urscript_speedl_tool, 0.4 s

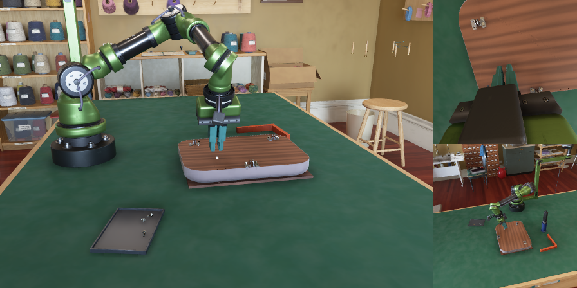R -4 300 905, -6 95 32, 98 0 18, 9. Camera 375, 0 32 95, 100 1 0

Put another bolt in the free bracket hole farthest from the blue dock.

speedl(in_tool([-0.009, -0.003, 0.019, 0.01, 0.00, -0.03]), a=5)
rq_move(230)
